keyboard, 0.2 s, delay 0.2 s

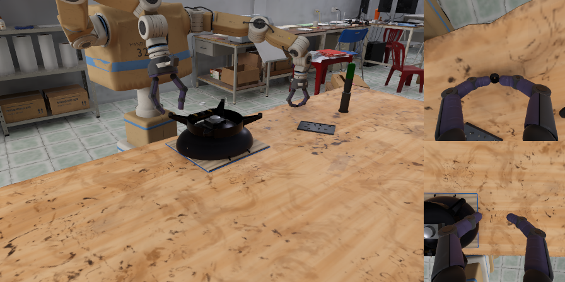R -123 322 903, 20 94 -27, -80 0 -60, 46, tips 0 -31 146, 0 31 147. L 417 532 1490, 0 100 0, 93 0 38, 13, tips 0 16 129, 0 -14 130. Base. Camera 542, 0 43 90, 100 0 0

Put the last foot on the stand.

L> r16 x2
